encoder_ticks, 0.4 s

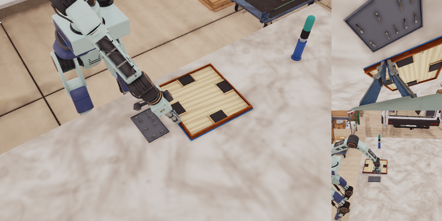R joints 28 55 33 104 3 23 -87, 543 105 38, 11 45 -88, -97 24 0, 6. Torso joints 355. Base. Camera 1208 -375 1099, -53 34 -78, 56 83 -1
2372,2672,2427,3235,2078,2309,1062,6,355,0,0,2048

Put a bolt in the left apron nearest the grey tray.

2372,2672,2427,3235,2079,2308,1062,10,355,0,0,2048
